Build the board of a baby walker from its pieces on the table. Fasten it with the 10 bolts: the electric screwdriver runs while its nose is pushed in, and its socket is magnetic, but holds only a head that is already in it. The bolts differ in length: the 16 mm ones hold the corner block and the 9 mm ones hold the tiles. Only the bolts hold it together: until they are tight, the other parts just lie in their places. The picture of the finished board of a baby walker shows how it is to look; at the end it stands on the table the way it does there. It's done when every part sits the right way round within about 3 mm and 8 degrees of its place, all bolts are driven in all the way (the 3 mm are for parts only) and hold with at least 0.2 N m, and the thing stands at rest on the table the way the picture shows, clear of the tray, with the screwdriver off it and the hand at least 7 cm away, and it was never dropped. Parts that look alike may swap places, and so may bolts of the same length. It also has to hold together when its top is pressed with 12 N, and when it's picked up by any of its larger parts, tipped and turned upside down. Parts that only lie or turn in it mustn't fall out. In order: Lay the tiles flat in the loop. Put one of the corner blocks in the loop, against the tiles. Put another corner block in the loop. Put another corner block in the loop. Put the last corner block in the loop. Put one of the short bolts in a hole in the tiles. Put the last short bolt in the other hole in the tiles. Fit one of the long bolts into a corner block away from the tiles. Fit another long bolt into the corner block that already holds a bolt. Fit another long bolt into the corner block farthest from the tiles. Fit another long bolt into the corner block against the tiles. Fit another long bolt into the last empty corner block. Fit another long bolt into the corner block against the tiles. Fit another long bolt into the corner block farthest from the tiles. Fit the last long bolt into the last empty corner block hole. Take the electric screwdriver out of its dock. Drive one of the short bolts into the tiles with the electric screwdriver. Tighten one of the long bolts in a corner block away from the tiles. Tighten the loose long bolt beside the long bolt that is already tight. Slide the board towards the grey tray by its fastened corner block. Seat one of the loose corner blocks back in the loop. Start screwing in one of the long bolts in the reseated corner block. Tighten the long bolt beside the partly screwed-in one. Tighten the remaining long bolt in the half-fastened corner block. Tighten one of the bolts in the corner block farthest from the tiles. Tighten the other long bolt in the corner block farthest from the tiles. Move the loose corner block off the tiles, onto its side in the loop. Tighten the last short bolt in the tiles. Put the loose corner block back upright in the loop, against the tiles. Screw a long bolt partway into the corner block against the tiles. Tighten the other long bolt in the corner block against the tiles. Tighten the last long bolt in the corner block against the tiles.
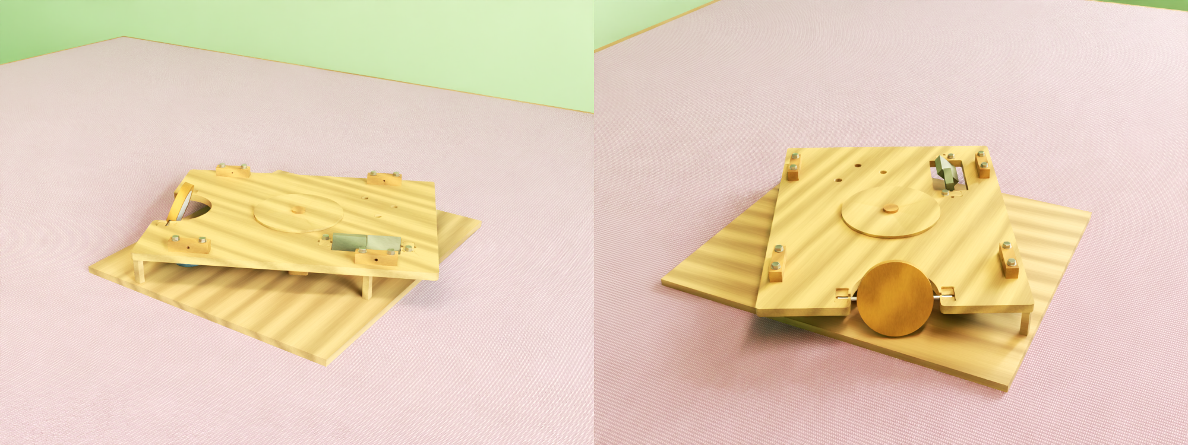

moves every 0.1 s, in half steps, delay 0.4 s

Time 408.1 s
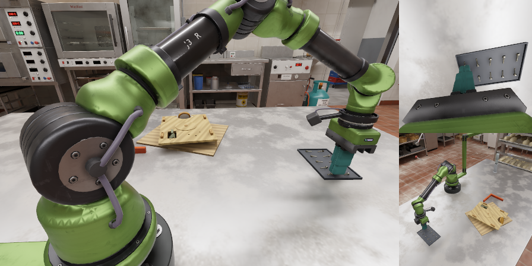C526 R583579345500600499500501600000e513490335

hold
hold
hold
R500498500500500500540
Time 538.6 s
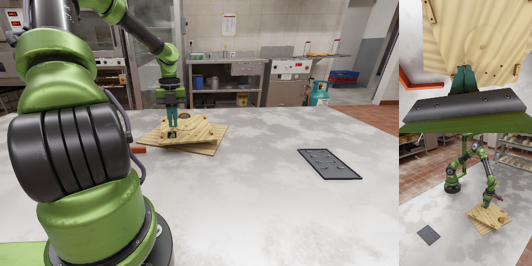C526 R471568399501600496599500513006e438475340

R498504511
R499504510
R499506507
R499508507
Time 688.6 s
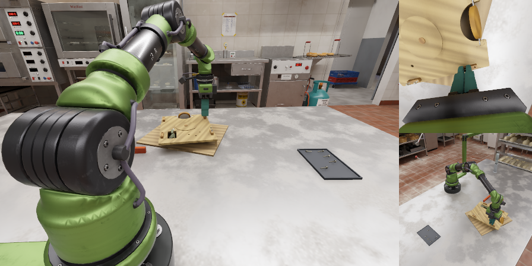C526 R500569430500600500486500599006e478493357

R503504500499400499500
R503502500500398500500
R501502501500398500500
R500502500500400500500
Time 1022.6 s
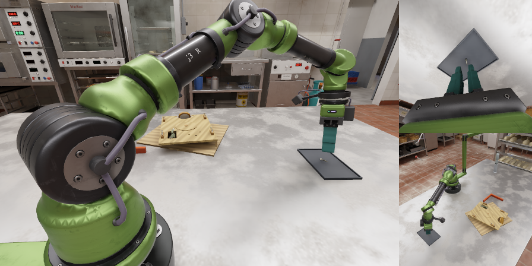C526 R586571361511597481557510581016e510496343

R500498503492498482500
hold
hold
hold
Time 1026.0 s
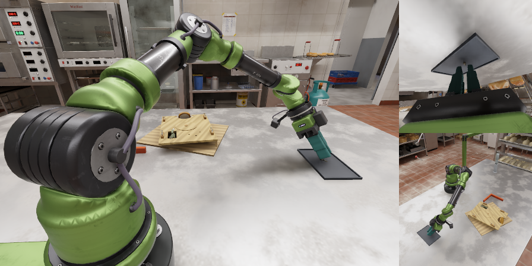C526 R585576361550579464559500581013e490500357

R500510500
R500508500
R500500500
hold
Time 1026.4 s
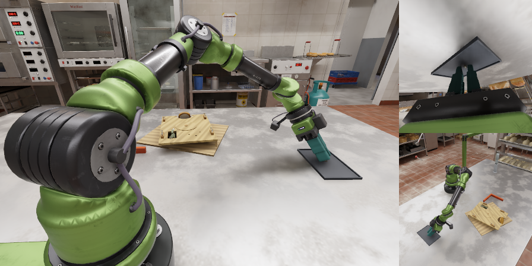C526 R585579360550579464559500581013e490501357

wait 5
R500500500500500500495
hold
hold
R500500500500500500504
R500500500500500500497
hold
hold
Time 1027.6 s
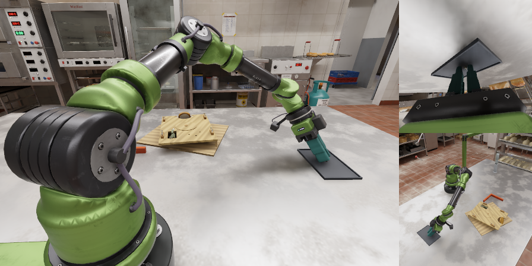C526 R585579360550579464559500581013e490502357

R500500500500500500504
hold
R500500500500500500504
hold
hold
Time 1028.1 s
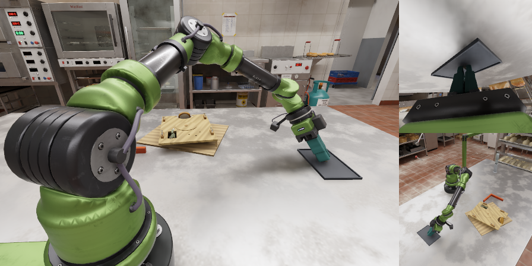C526 R585579360550579464559500581007e490502357

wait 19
R500498500
R500492500
R500482503
R496470510501498501500
R487460520506496503500
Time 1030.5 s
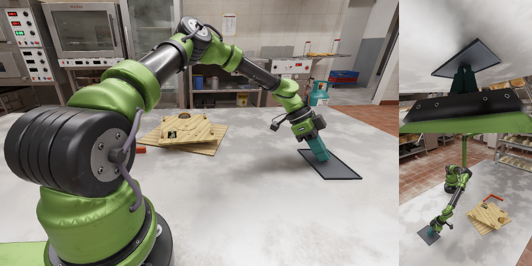C526 R585579360550579464559500581006e490502357

R478454534510494507500
R467452548515492511500
R455458562520490513500
R445468572523488516500
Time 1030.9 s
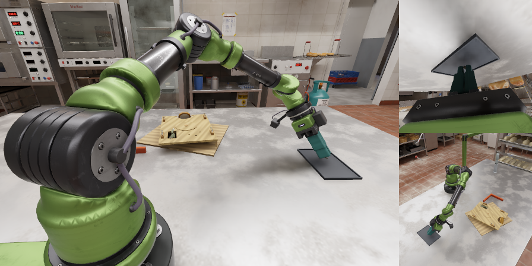C526 R585575361550579465558500581006e489500357

R440472575522488517500
R436476574521488519500
R431482573521488522500
R428486570519488523500
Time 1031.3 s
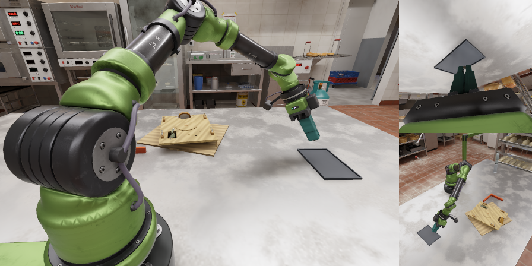C526 R578566371546586476554495584006e486490353

R425490567519488523500
R424494566518488525500
R422498565517488523500
R422498562515488525500
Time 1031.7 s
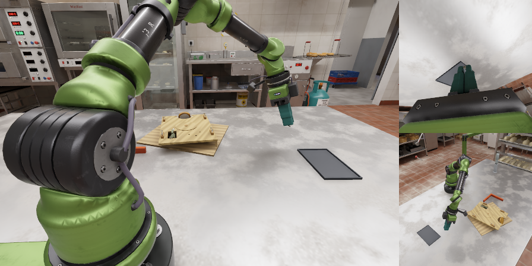C526 R564561387535594494547488587006e483482349

R421496558514488526500
R420494552513490528500
R416498545510490528500
R410502542508488529500
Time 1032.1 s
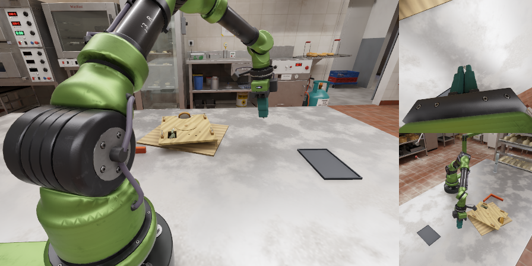C526 R548559401518598509542484589006e482479347

R407504543508488529500
R407506543506488529500
R407504540504488528500
R407502537503488530500
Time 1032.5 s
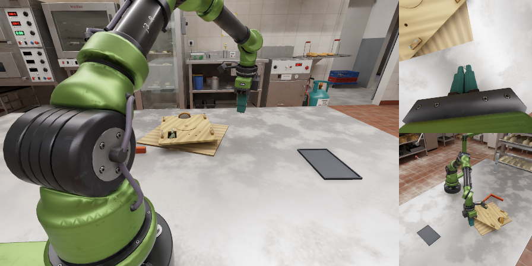C526 R533559411500598518538484591006e482479346

R407504534501488531500
R406508528500488530500
R405508521499488528500
R403506517497486530500
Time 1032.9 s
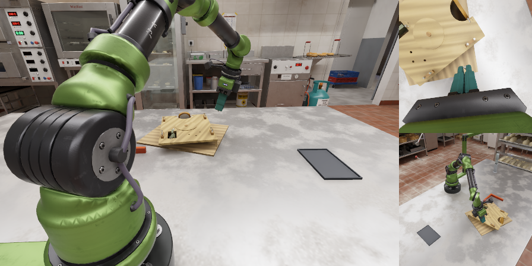C526 R511560421475595521532487594006e482481348

R404510513494486530500
R409514511494488527500
R417514508494488524500
R434512505494490522500
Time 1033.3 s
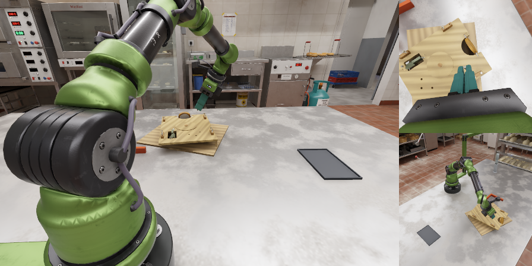C526 R491561427454587518526494596006e482486352

R455510502496494516500
R475506501498496509500
hold
R499502499500500500500
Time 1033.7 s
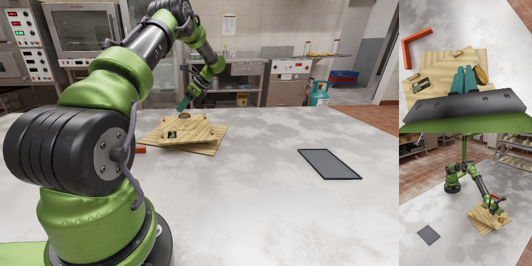C526 R471563429436576509517503599006e481492356

hold
hold
hold
hold
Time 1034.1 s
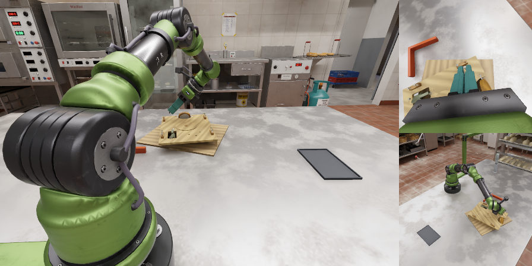C526 R464565429430571505513506599006e481496358

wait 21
R499500501
R494502500
R490504499
R489504501
R487502502
R487504502
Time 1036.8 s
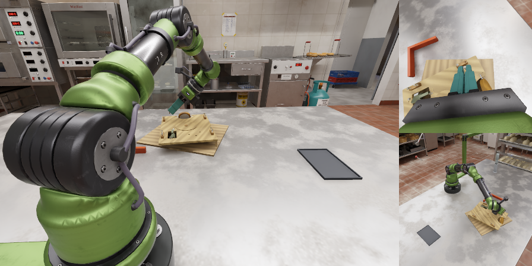C526 R465565429430571505513506599006e481496358

R487504502501500501500
R487504502
R489502501
R490504502
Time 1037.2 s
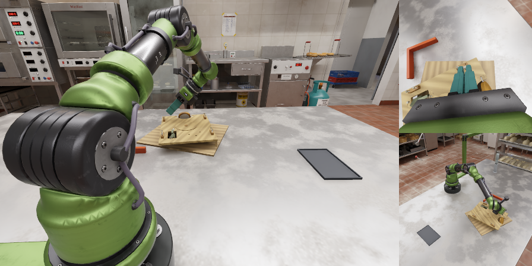C526 R462566429430571505513506599006e480495358

R492506500
R492506500
R496506499
R499506499
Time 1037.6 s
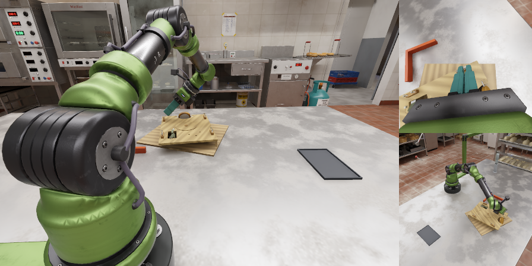C526 R460566430430571506513505599006e479495358

R500506500
R500504500
hold
R500502500
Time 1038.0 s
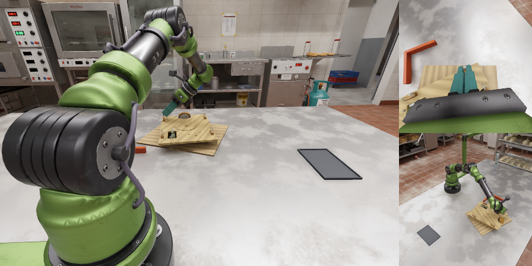C526 R458568430430571506513505599006e478495358

R500504500
hold
R501504499
R503506500
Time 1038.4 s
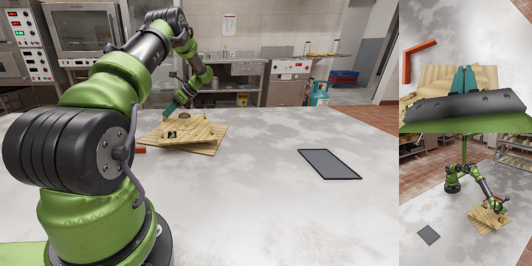C526 R458568430430571506513505599006e478496358

R503508500
R504506501
hold
R501502501
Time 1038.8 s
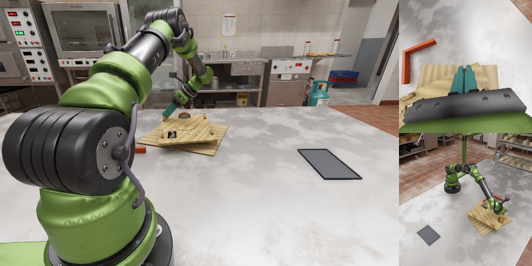C526 R458569430430571506513505599006e478496358

hold
hold
hold
hold
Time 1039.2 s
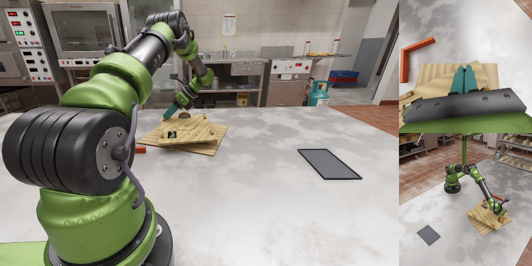C526 R459570430430571506513505599006e479497359

hold
R500500500500500500514
R500500500500500500505
hold
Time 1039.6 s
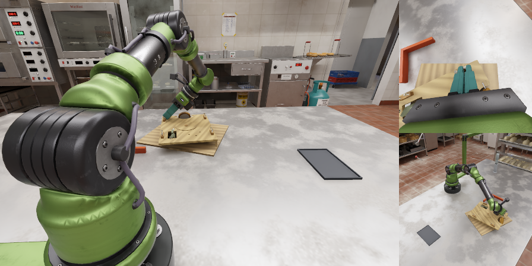C526 R459570430430571506513505599006e479497359

hold
hold
hold
hold
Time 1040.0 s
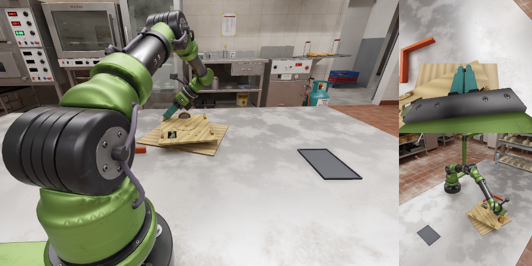C526 R459570430430571506513505599006e479497359

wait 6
R500500500500500497500
R500498500498500490500
R499498499499498480500
R500498500497498470500
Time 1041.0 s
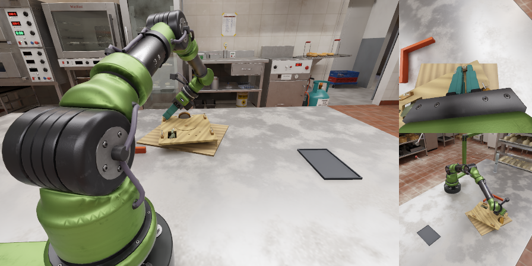C526 R459570430430571506513505599011e479497359

R499500501497500465500
R499496501497500465500
R499496499497498465500
R497496500498498463500
